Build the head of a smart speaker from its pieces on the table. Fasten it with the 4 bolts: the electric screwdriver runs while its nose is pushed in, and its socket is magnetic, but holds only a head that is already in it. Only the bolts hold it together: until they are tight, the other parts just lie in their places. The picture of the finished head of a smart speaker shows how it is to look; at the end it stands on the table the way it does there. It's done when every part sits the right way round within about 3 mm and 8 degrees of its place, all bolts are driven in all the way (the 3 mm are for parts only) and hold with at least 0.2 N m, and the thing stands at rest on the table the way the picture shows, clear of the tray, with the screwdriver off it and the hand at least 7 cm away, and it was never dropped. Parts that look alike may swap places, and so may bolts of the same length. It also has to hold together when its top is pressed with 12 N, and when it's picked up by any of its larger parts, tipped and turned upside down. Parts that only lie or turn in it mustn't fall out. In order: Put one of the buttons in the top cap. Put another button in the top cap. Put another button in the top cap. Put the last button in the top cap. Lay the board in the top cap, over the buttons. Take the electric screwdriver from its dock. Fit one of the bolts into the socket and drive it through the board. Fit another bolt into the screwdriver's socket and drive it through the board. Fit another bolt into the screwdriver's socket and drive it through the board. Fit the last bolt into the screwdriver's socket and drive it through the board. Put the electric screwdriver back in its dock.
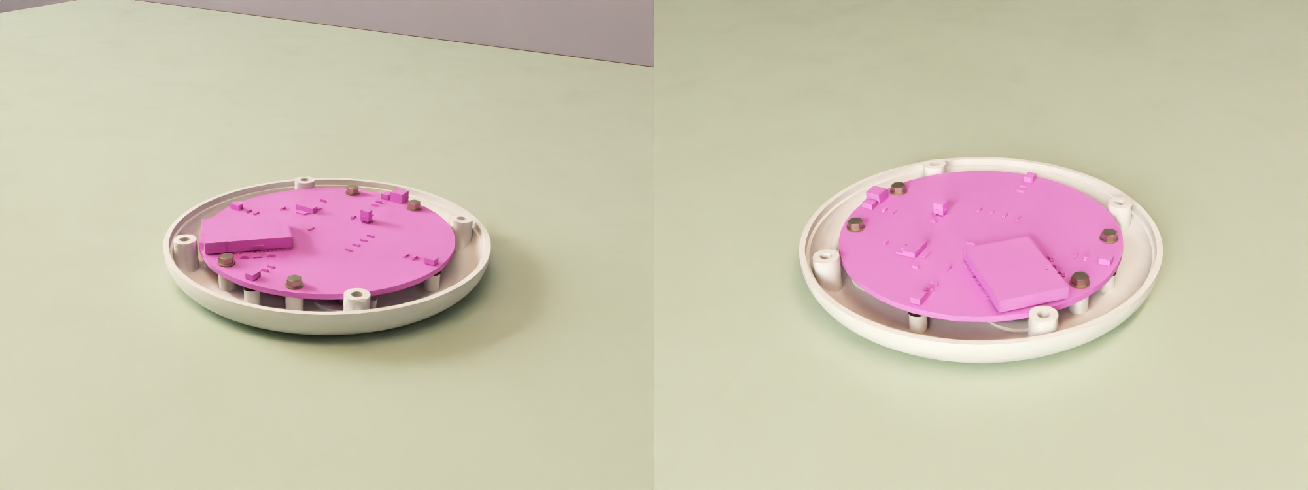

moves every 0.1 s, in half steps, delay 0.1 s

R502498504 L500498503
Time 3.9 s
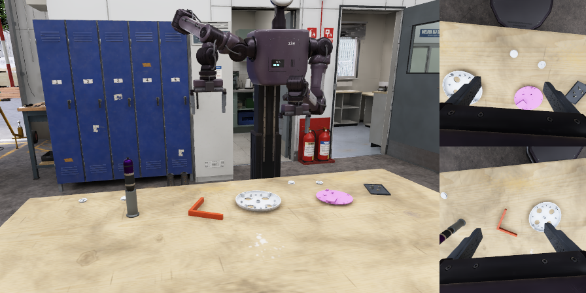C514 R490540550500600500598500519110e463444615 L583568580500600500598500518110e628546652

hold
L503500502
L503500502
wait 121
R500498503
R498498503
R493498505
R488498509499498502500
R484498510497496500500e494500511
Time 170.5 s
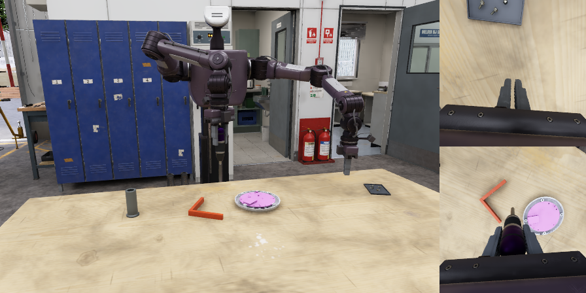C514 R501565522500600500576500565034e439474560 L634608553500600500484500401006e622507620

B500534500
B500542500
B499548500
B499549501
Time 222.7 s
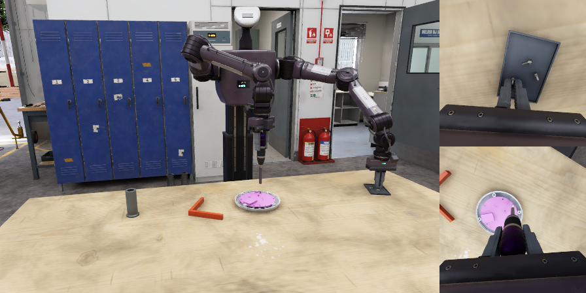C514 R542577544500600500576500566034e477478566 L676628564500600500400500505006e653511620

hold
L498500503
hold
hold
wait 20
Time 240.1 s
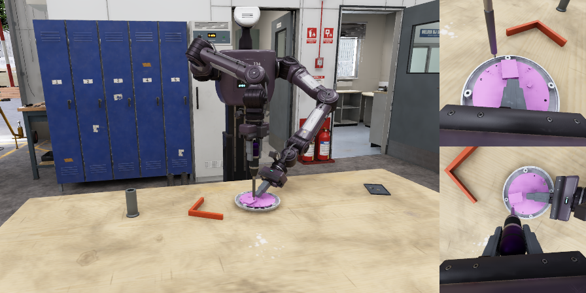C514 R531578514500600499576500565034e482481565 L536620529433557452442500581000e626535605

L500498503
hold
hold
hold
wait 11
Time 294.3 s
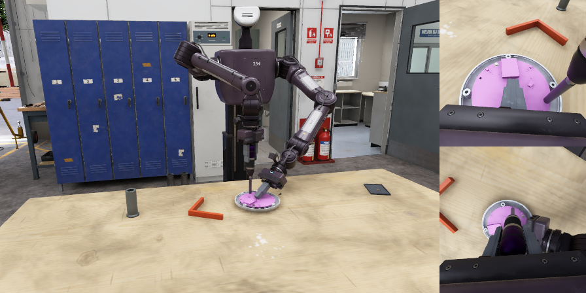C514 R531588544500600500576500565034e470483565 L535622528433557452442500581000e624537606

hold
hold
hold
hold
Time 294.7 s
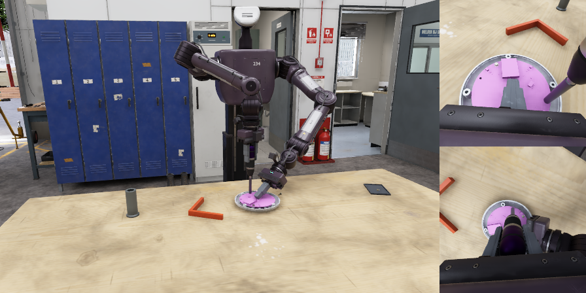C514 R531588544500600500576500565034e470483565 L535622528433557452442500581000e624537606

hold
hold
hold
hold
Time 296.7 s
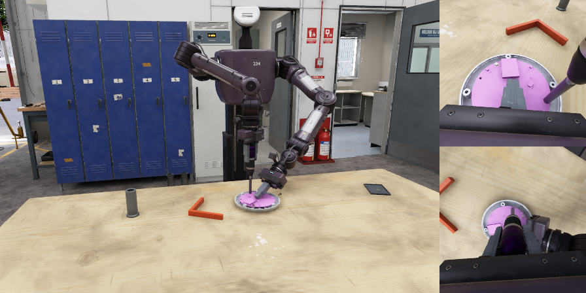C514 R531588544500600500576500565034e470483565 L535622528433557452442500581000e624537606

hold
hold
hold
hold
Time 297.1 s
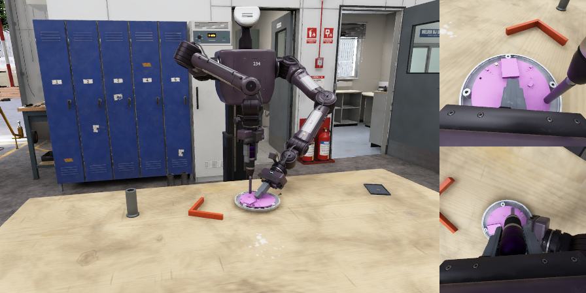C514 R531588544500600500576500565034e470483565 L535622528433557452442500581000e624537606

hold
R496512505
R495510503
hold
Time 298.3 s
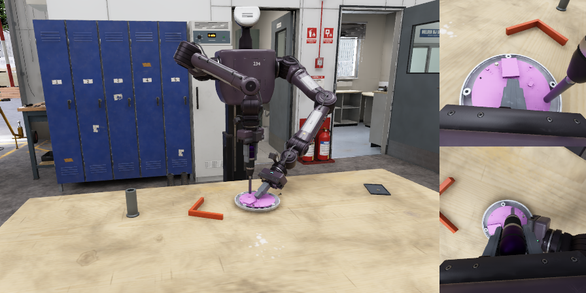C514 R531588544500600500576500565034e469483565 L535622528433557452442500581000e624537606

hold
hold
hold
hold
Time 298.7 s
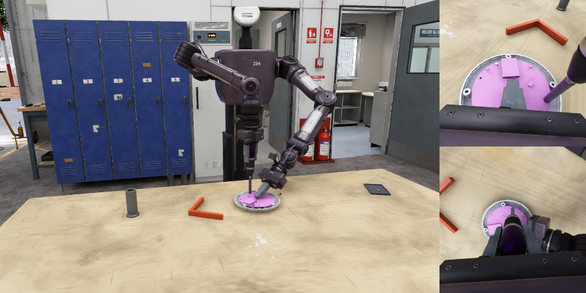C514 R531588544500600499576500565034e469483565 L535622528433557452442500581000e624537606

hold
hold
R496508502
R496500502
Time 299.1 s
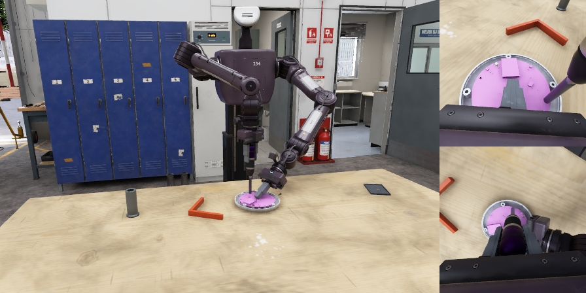C514 R531588544500600500576500565034e469483565 L535622528433557452442500581000e624537606

R496490502
R498480503e500486503
R498470503 L503508505
R498450499 L504498508
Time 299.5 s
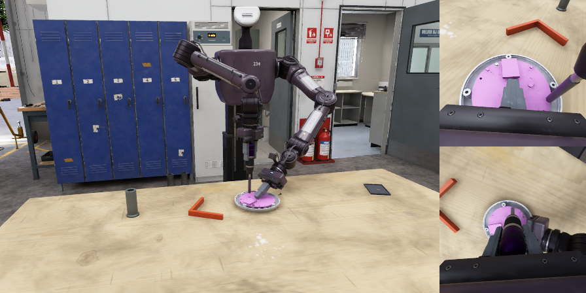C514 R531586544500600500576500565034e469482566 L535622528433557452442500581000e624537606

R492438497 L508484509
R470440489 L518464516
R446450481e460472519 L536448528
R435460477 L550438540
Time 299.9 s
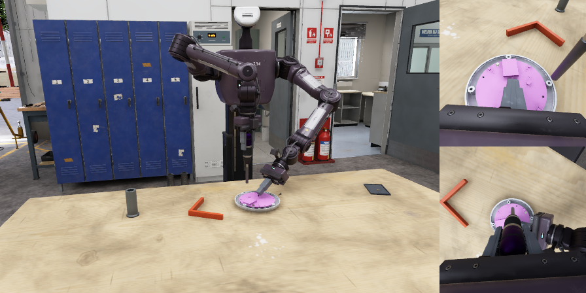C514 R526574542500600500576500565034e464476568 L539617531434558452442500581000e629534607

R437466476 L556434542504498498500
R458478485 L559440544520492488500
R481490495 L557450545537488473500
L542468533552480460500e486422450
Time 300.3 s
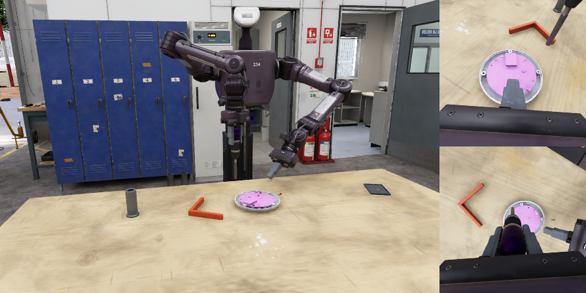C514 R515568537500600500576500565034e455472572 L551603540440567456438496578000e644524614

R496496499 L530484523564472448500
R494496498 L525492517564460441500
R493496499 L522492514562448437506e351458395
R493494502 L518492516554432441500e336464411
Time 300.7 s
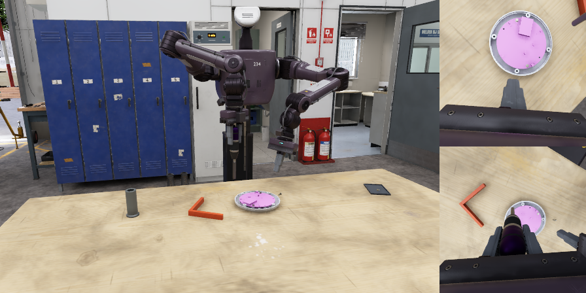C514 R515568537500600500576500565034e455472572 L558601545479596484418492557000e634510599

R495494503 L512496517540416450500e340462438
R498494503 L512506514522402462500e369466463
L508510509505394474505e410472482
R502498504 L508518506494392485500e457488494
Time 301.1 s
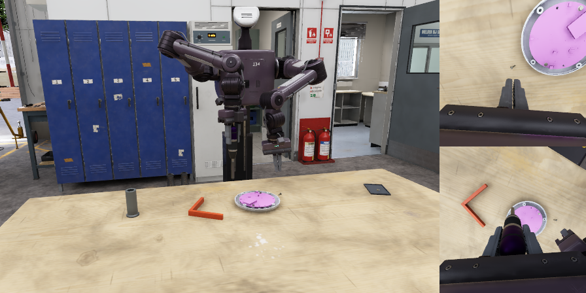C514 R513568536500600500576500565034e454472573 L561601547514599509401514495004e604502586

R503496502e507496498 L504522501484392495500e496506499
L502526501480392500500
L500526503480392502504
R499500504 L501530506483394505500
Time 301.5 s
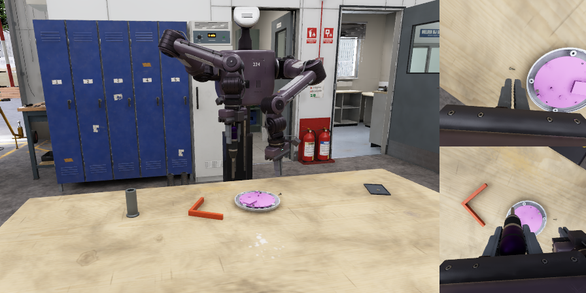C514 R513567536500600500576500565034e454471573 L561606547510599508438512423006e602502585

L499524504485394506500
L499526504488402506500e526538513
L500530503492418507500
L500532503495444506500
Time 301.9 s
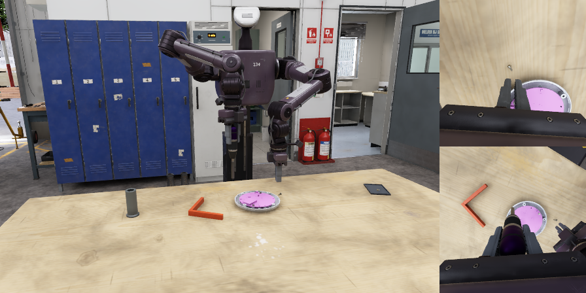C514 R513567536500600500576500565034e454471573 L561613547502600502508502400006e611511589

L502530501498474503500
L502520501500492500500
hold
hold
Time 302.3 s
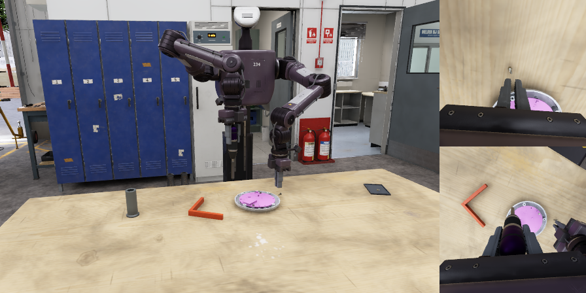C514 R513568536500600500576500565034e454471573 L561618547500600501528501404006e611517590

L500498503
hold
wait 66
L502500504499498502500
L502506504499492502500
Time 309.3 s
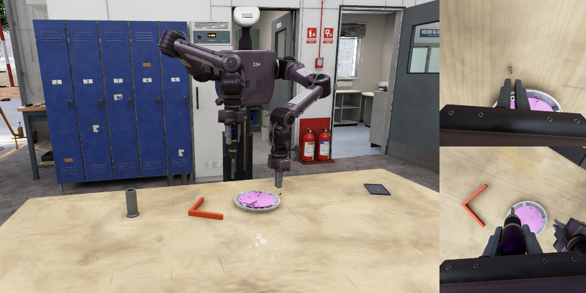C514 R513568536500600500576500565034e454471573 L561618547500600501527501404006e611517590

L502512507500482500500
L502520507498470499500
L502526507498464499500
L503522505500472500500
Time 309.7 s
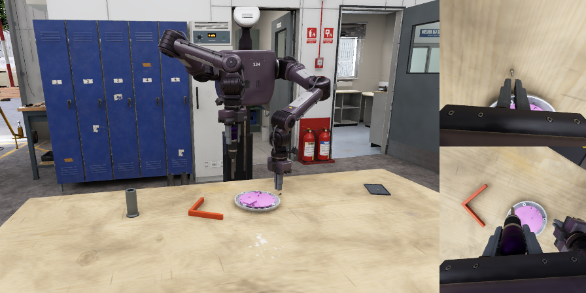C514 R513568536500600500576500565034e454471573 L561622548500600500543500410006e612520591

L502514504500486500500
L503510502500494500500
L502510504
L502510504
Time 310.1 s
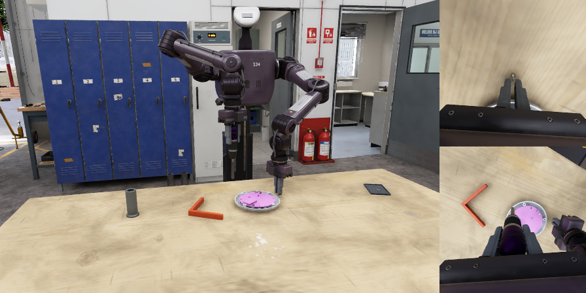C514 R513568536500600500576500565034e454471573 L561626548500600501553501415006e611523592

L500508503
L502508501
L503506502499500502494
hold
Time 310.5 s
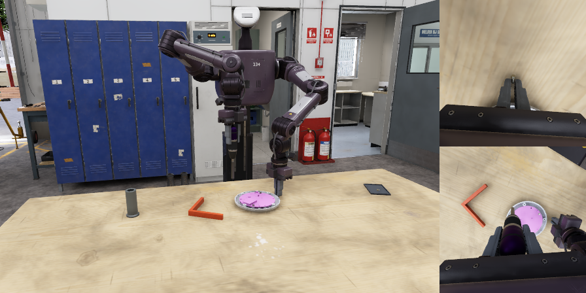C514 R513568536500600500576500565034e454471573 L561628548500600501553501415006e610524592

hold
hold
hold
hold
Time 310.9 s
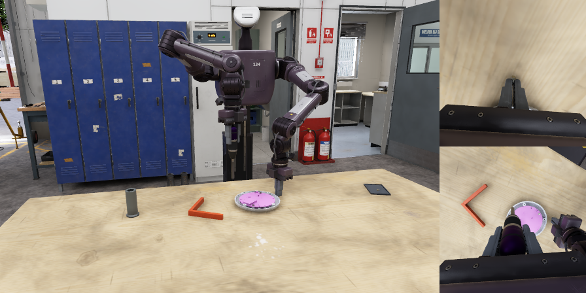C514 R513568536500600500576500565034e454471573 L562628548499600500552501415002e610524592

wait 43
R505496504 L500490503
R508496503 L502478501
L502456501496512502500
R505496504 L500440503491528508500e540462501
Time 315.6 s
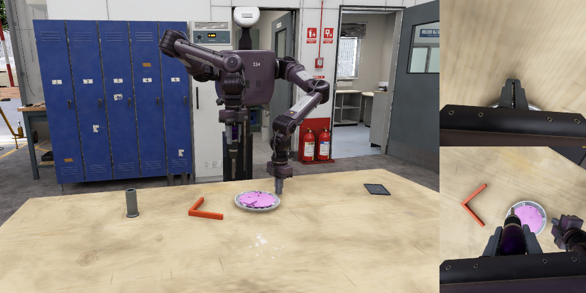C514 R514568536500600500576500565034e454471573 L562623548499600499549500413002e613522592

R505486507 L502452504485548516500
R509476507 L503476502476568521500
R537478511 L505490504468576521500
R570486517 L505492504464576520500e567482535
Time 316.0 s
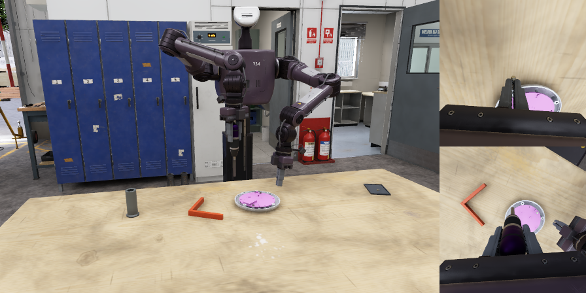C514 R515565537500600500576500565034e455470573 L562617548485598489513490401002e624516595

R594496520 L505494504459576516500
R605500522 L503496505455574513500
R610500525e594508485 L503494505450572509500
R609500527 L502492504447570506500
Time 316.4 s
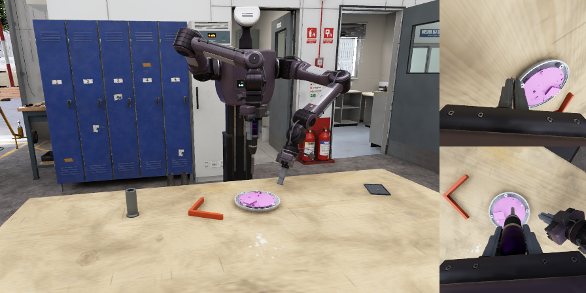C514 R537565541500600500576500565034e469471569 L562616549463589474461460417002e638513603

R601498526 L502492504443566504500e532498530
R588498524 L503492505439562503500
R556498516 L503492502434560499500e524520534
R522496507 L502492504432556495500e519532538
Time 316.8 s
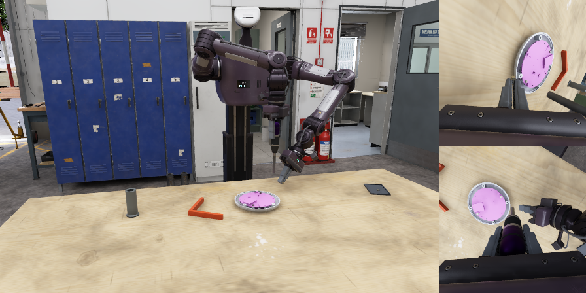C514 R558565546500600500576500566034e489472568 L563614549444573460433432469002e646513611

R503496502 L502492504429550493500e514538537
R500498503 L502490504425546492500
R502498504 L502490504422542489500e503540528
R505496504 L505488504420538488500
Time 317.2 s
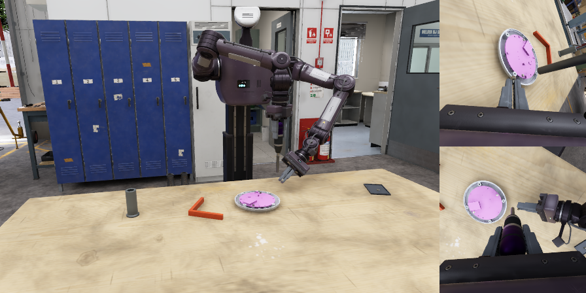C514 R560565546500600500576500565034e492473568 L564613549431552450429437533002e650519619

R505496504 L506490505419532487500
L503488505419528487500e484546510
R499496502 L491494498427522486500
L479498488439514487500
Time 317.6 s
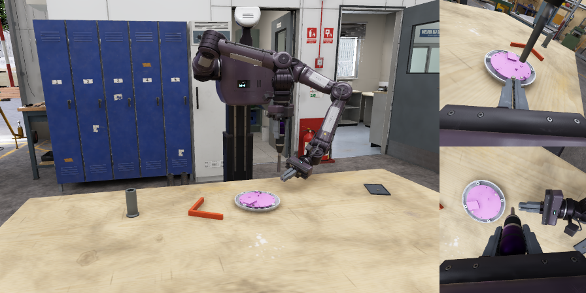C514 R561565547500600500576500565034e493473568 L565611550421524443439484578002e647531623

R498496503 L471498482461506492500
R498498503 L474500485484502498500
L483500492
L494500498
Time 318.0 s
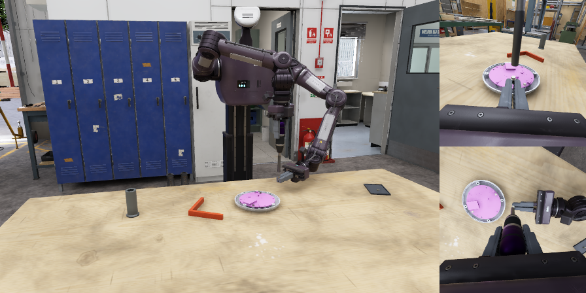C514 R561565547500600500576500565034e493473568 L560611546420516442442500581002e642536621

hold
hold
R498496503
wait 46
R496498502
R496506502
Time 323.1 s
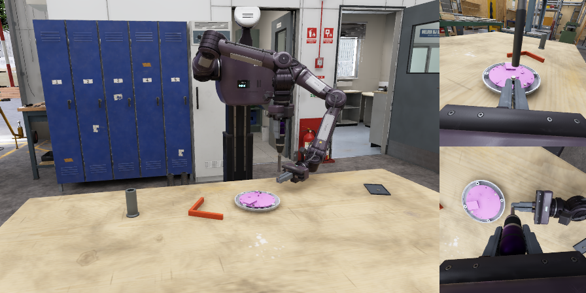C514 R562565547500600500576500565034e493473568 L560611546420516442442500581002e641536620

R496514502
R497516500e507508498
R497514500
R496510502
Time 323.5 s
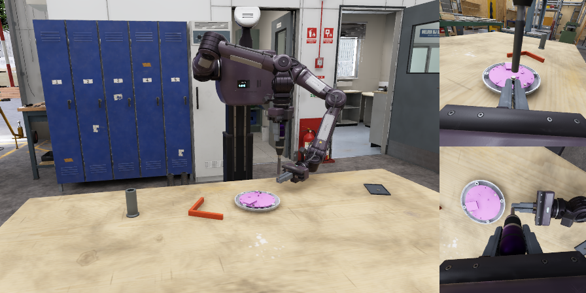C514 R561568547500600500576500565034e494474568 L560611546420516442442500581002e641536620

R496506502 L498498503
R497502500
R499502502
R498500503
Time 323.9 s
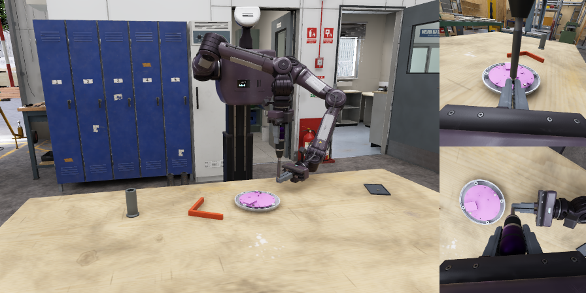C514 R561571546500600500576500565034e494476568 L560611546420516442441500581002e641536620

hold
hold
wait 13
R497498500
R497502500
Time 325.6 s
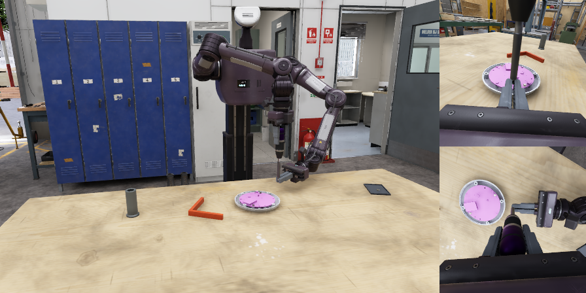C514 R561571546500600500576500565034e494476567 L560611546420516442442500581002e641536620

R496504502
R496506502498502499500
hold
hold
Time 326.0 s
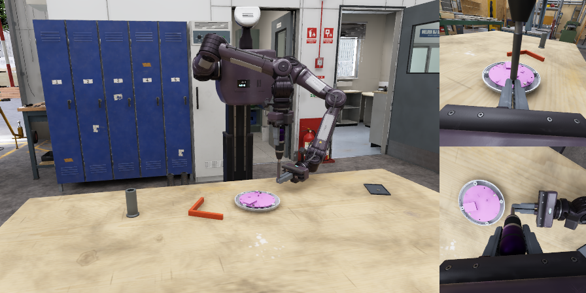C514 R561572546500600500576500565034e494477567 L560612547420517442441499581002e641536620

R498498503
R498494503
hold
hold
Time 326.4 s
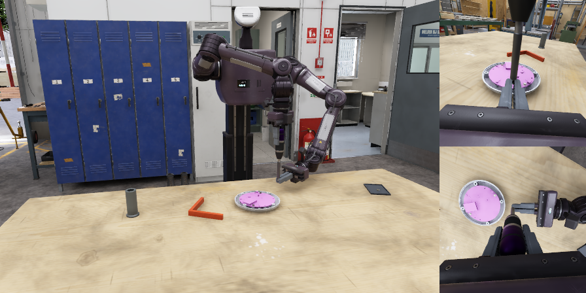C514 R561572546500600500576500565034e494476567 L560611546420516442441500581002e641536620

R497498500
hold
hold
hold
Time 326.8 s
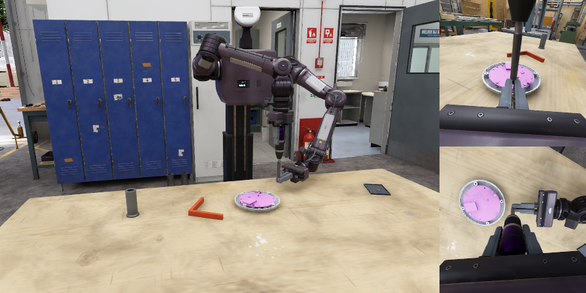C514 R561571546500600500576500565034e494476567 L560611546420516442441500581002e641536620

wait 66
L499498502500500500515
L499498502500500500509
hold
hold
hold
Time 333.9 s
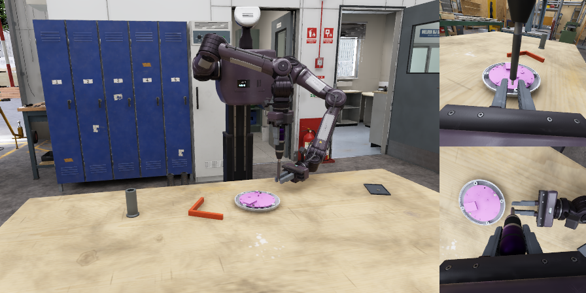C514 R561572546500600500576500565034e494476567 L560611546420516442441500581011e641536620

hold
R498492503
R498480503
R488474503 L493500499500500497500
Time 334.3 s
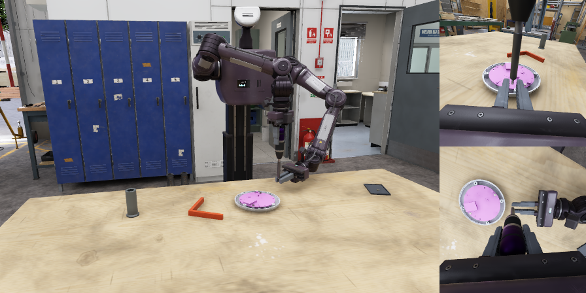C514 R561570546500600500576500565034e493476567 L560611546420516442441499581011e641536620

R469476501e478482503 L485500493503500492503
R446482498 L471504482510500487497
R419494493 L452510467517500478500
R402504492 L435514457522500469488
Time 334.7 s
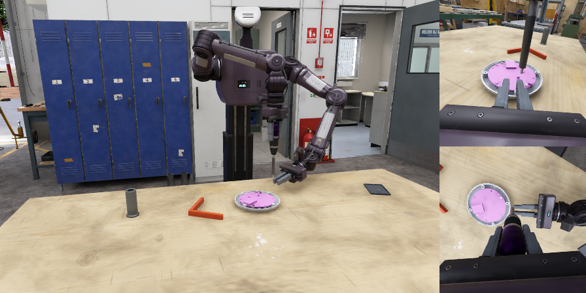C514 R553567546500600500576500565034e487473568 L556612543421525443441499581012e641534618

R398510494e418498504 L424516451524500463500
R414518496 L427518453524500466500
R442534500 L440518460518500474500
R469542501 L457518471511500483500
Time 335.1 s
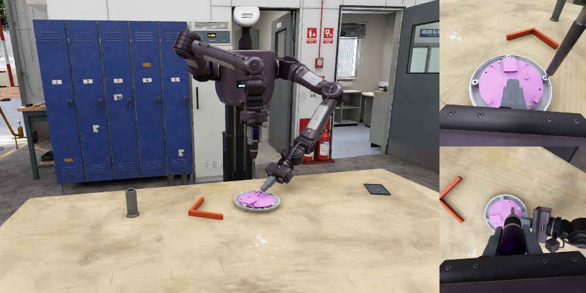C514 R533571544501600500576500565034e469473568 L540616532431552450442500581000e632527604

R490536503 L472514481506500492500
R499520504 L486508489
R502506504
hold
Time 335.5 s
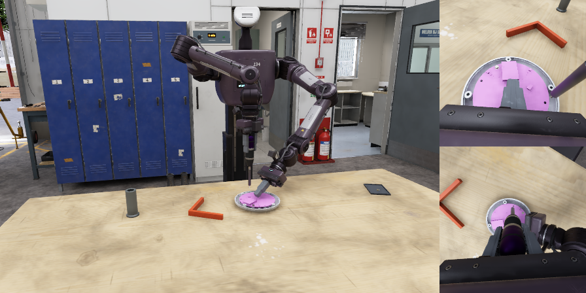C514 R531578544500600500576500565034e467477567 L535620528434558452441500581000e623528599

hold
hold
hold
hold
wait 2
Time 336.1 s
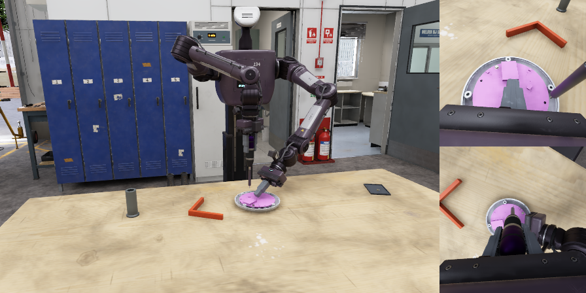C514 R531578544500600500576500565034e467477567 L535619528434558452442500581000e623528599

hold
hold
hold
hold
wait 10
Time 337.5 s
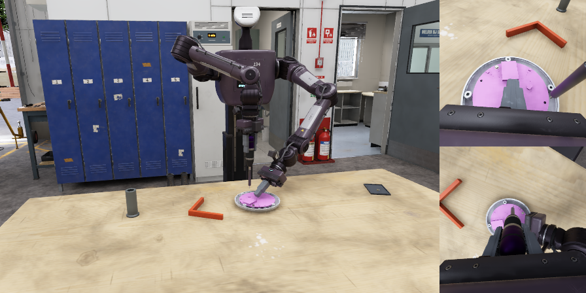C514 R531578544500600500576500565034e467477567 L535619528434558452442500581000e623528599

hold
hold
hold
hold
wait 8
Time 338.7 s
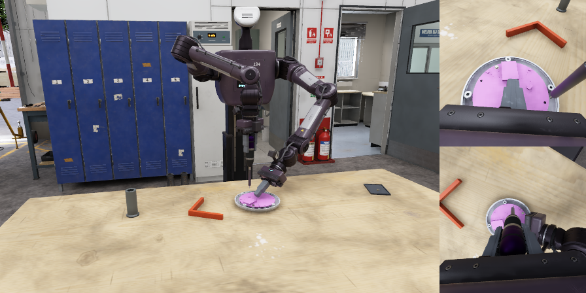C514 R531578544500600500576500565034e467477567 L535619528434558452442500581000e623528599

hold
hold
hold
hold
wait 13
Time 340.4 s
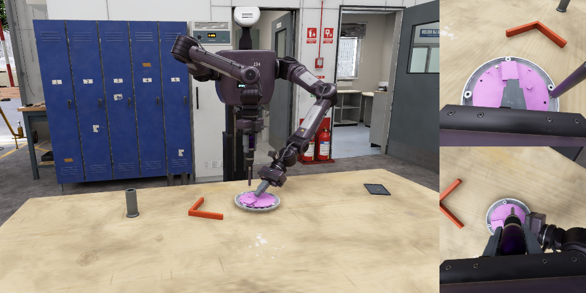C514 R531578544500600500576500565034e467477567 L535619528434558452442500581000e623528599

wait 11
R500502503 L500502503
R499510502 L500508503
R499516502 L502510504
R502516501 L503510502
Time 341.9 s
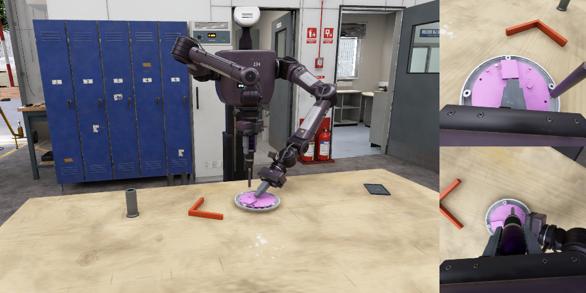C514 R531580544500600500576500565034e467478567 L535621528434558452442500581000e623528599

R502512501 L502508504
R500506503 L501508506
R500502503e506498499 L501510506
R500502503
